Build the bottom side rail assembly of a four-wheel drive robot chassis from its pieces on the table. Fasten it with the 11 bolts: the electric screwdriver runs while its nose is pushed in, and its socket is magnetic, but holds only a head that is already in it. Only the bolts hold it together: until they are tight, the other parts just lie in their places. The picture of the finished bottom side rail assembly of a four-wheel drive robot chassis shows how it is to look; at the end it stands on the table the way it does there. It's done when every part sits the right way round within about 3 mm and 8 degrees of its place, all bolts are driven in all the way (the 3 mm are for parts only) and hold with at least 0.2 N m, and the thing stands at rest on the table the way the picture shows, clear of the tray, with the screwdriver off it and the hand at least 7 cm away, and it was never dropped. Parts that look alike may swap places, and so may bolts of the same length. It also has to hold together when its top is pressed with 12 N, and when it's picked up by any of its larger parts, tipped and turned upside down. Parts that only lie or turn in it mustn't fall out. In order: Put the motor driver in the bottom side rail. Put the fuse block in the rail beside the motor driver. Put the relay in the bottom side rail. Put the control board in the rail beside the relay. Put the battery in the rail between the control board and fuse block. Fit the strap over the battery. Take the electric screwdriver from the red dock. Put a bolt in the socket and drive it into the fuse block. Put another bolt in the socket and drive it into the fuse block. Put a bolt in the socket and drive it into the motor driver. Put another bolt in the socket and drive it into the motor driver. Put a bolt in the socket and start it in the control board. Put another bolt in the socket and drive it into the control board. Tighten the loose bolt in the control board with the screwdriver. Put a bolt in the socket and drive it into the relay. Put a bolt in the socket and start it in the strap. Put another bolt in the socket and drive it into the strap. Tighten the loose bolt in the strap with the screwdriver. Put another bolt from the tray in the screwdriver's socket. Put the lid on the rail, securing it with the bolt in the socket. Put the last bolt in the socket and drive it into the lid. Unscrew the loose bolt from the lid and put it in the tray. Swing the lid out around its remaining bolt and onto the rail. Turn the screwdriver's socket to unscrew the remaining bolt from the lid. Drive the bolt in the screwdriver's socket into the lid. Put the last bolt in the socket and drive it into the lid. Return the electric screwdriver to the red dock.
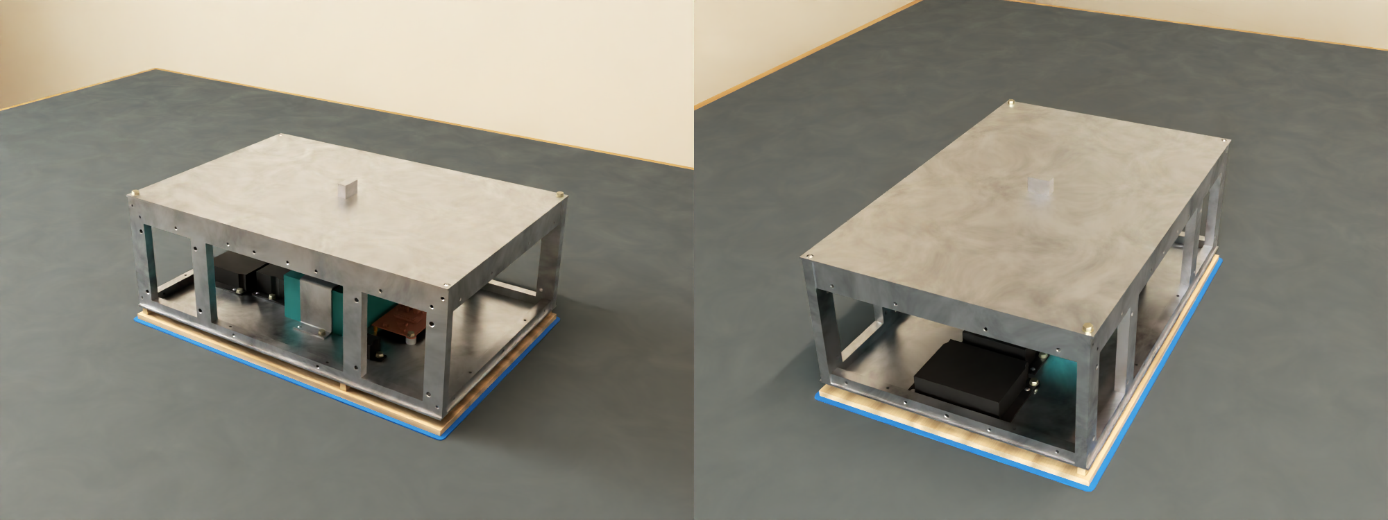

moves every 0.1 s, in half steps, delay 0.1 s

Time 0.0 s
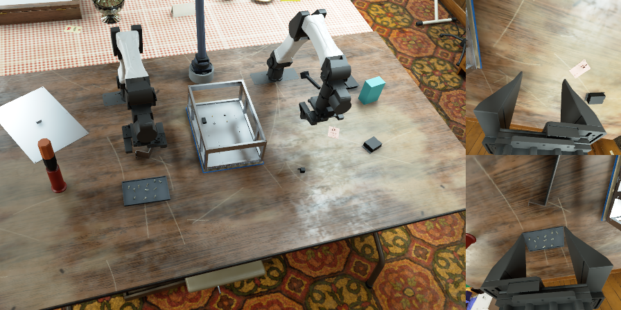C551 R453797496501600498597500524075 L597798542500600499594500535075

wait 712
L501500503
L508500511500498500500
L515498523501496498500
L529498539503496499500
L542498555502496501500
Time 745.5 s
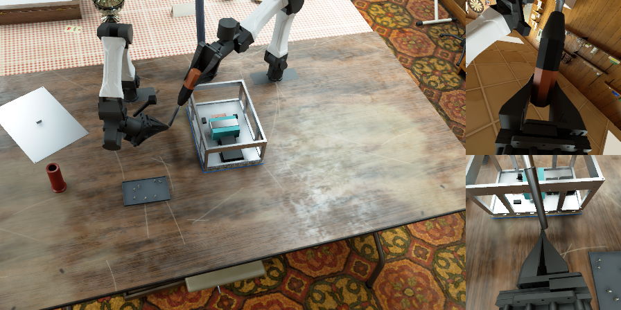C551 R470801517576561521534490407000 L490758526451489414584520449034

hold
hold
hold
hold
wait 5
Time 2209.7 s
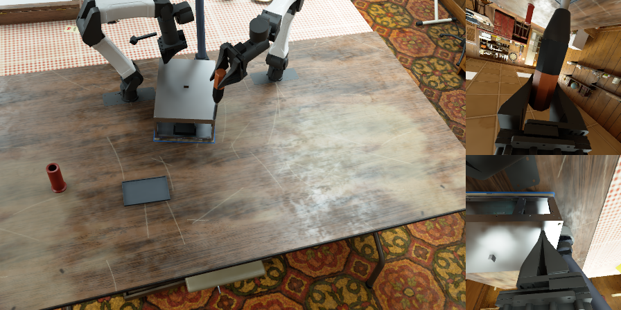C551 R463796593520598504476501597000 L510754523426524438566510425036

hold
hold
hold
hold
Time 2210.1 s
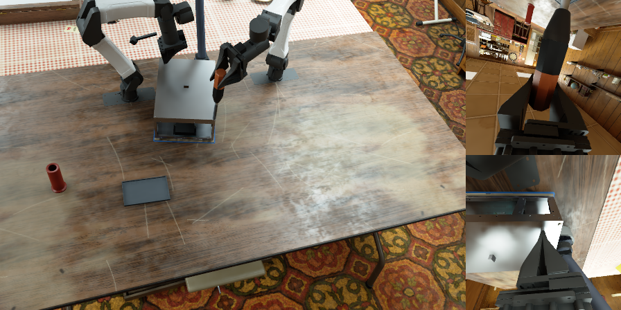C551 R463796593520598504476501597000 L510754523426524437566510425036

hold
hold
hold
hold
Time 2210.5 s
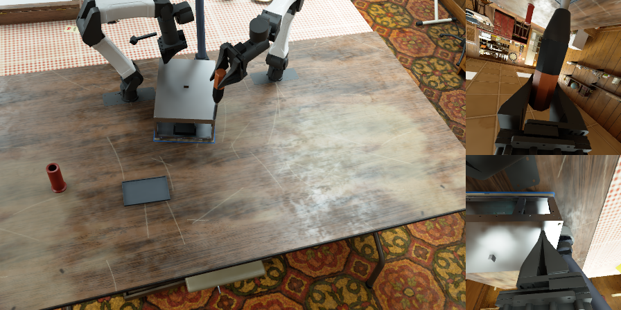C551 R463796593520598504476501597000 L510754523426524437566510425036

hold
hold
hold
hold
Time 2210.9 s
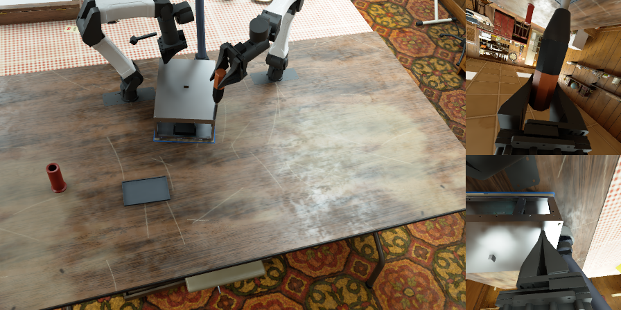C551 R463796593520598504476501597000 L510754523426524437566510425036

hold
hold
hold
hold
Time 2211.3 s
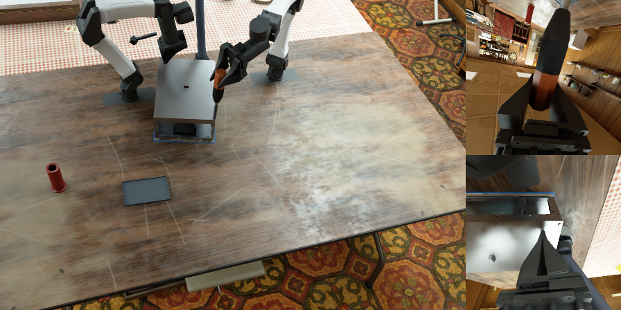C551 R463796593520598504476501597000 L510754523426524437566510425036

hold
hold
hold
hold
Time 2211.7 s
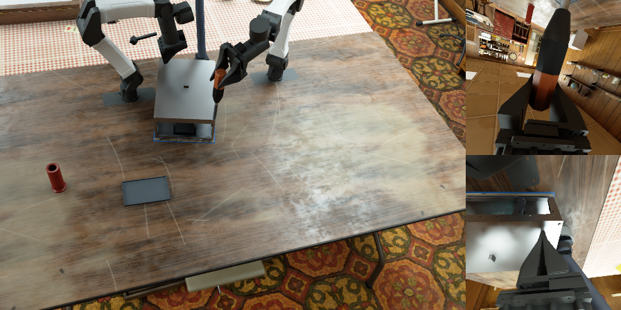C551 R463796593520598504476501597000 L510754523426524437566510425036

hold
hold
hold
hold
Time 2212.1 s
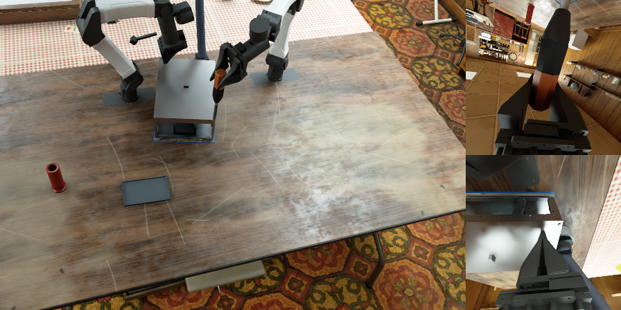C551 R463796593520598504476501597000 L510754523426524437566510426036

hold
hold
hold
hold
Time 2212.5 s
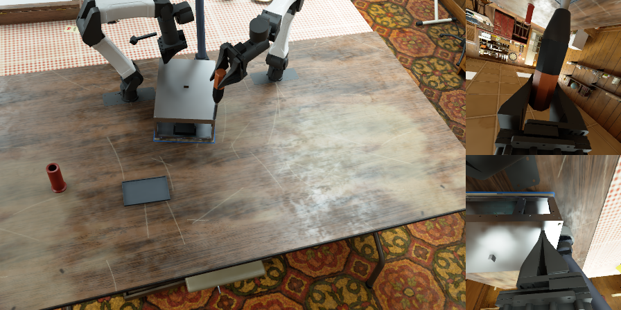C551 R463796593520598504476501597000 L510754523426524437566510426036

hold
hold
hold
hold
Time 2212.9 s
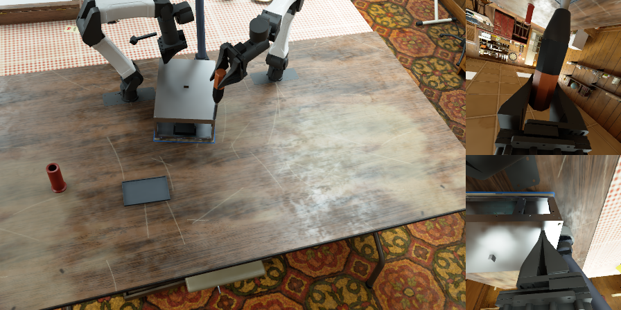C551 R463796593520598504476501597000 L510754523426524437566510426036

hold
hold
hold
hold
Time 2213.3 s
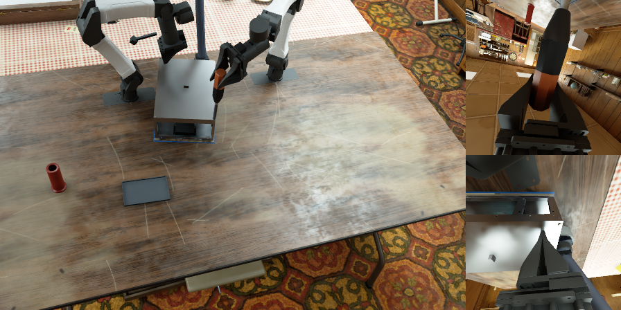C551 R463796593520598504476501597000 L510754523426524437566510426036

hold
hold
hold
hold
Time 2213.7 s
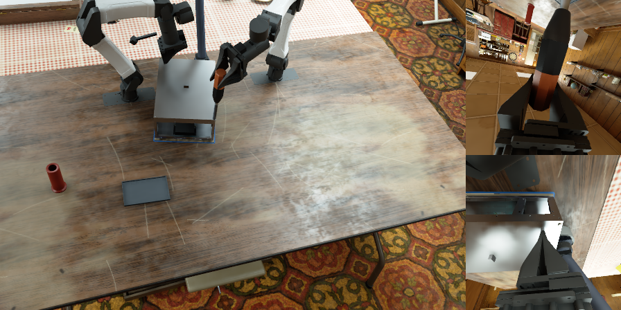C551 R463796593520598504476501597000 L510754523426524437566510426036

hold
hold
L636478390
L630474393480408495500
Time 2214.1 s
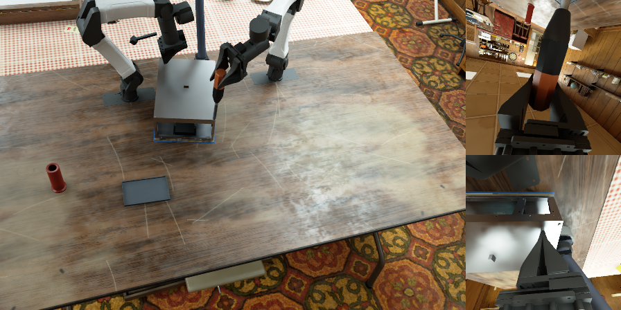C551 R463796593520598504476501597000 L510754523426524437566510426036

L621470398477412493500
L614468403475416492500
L607464408473418491500
L600462412471424490500
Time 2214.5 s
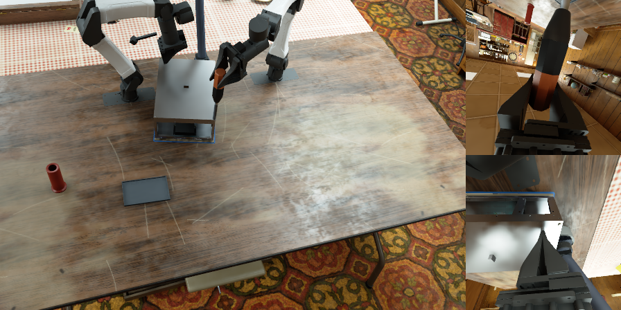C551 R463796593520598504476501597000 L510754523426524437567509426036

L594458415469430491500
L592458414
hold
hold
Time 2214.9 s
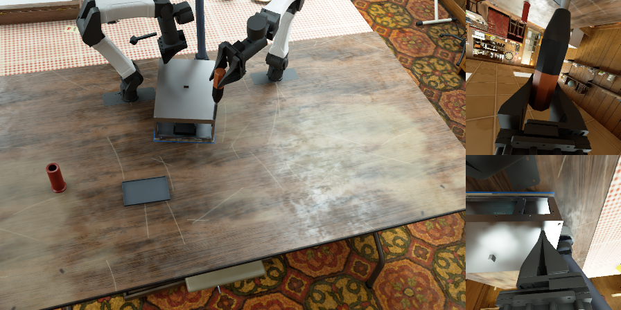C551 R463796593520598504476501597000 L510754523430524433570508429036

hold
hold
hold
hold
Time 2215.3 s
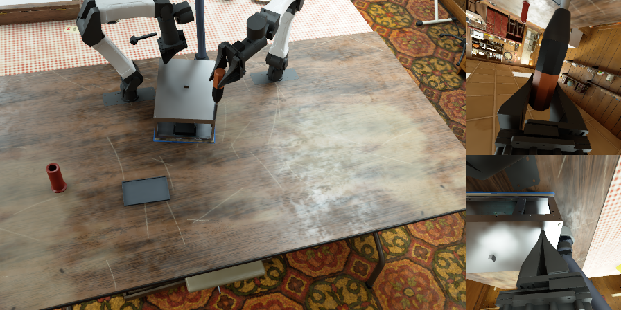C551 R463796593520598504476501597000 L510754523430524433570508429036

hold
hold
hold
hold
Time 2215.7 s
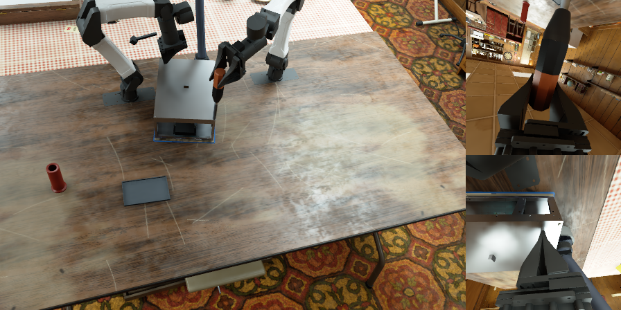C551 R463796593520598504476501597000 L510754523430524433570508429036

hold
hold
hold
hold
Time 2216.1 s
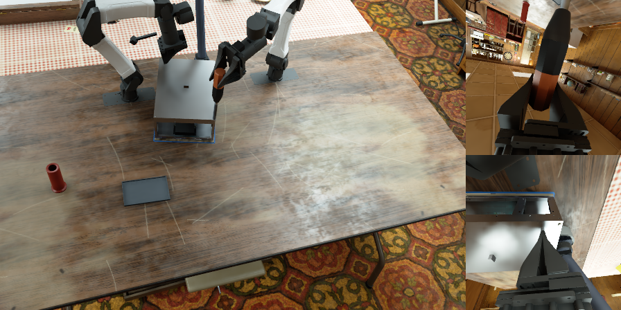C551 R463796593520598504476501597000 L510754523430524433570508429036

hold
hold
hold
hold
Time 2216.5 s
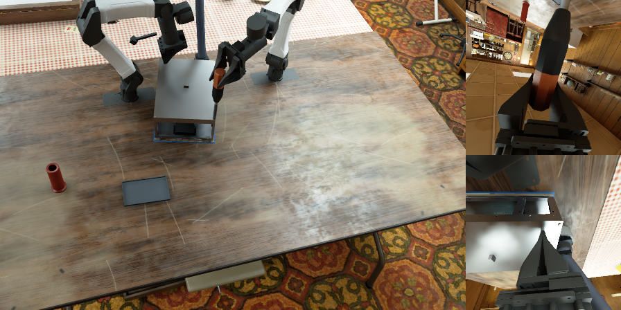C551 R463796593520598504476501597000 L510754523430524433570508429036

hold
hold
L583460423469444491500
L569460434469450491500
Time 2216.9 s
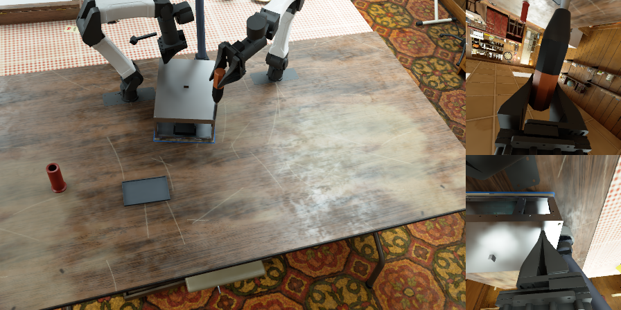C551 R463796593520598504476501597000 L510754523430524433570508429036

L556460443469454491500
L545460451469460491500
L542462452471464492500
hold
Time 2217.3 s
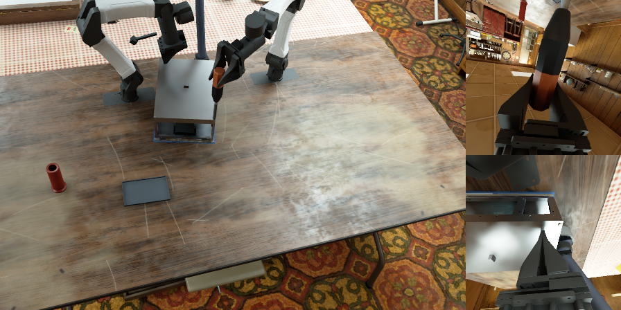C551 R463796593520598504476501597000 L510754524432523431572506431036

hold
hold
hold
hold
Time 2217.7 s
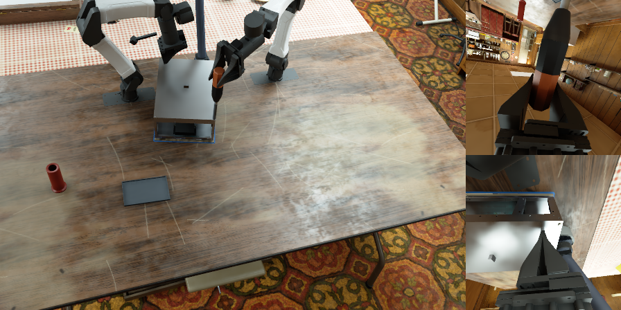C551 R463796593520598504476501597000 L509754524433523430573505432036

hold
hold
hold
hold
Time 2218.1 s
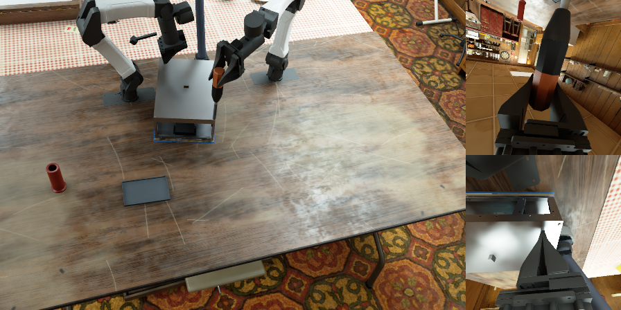C551 R463796593520598504476501597000 L509754524433523430573505432036

hold
hold
hold
hold
